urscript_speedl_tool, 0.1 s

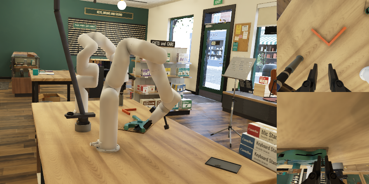R 85 477 1553, -59 79 19, -34 -3 -94, 9. L -109 330 2128, 0 100 0, -33 0 -94, 26. Camera 1293, 1 17 99, 100 -6 0

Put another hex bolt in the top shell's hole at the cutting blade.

speedl(in_tool([0.005, -0.001, 0.005, 0.00, 0.00, 0.00]), a=5) # right
rq_move(236) # right
speedl(in_tool([0.000, 0.000, 0.000, 0.00, 0.00, 0.00]), a=5) # left
rq_move(180) # left
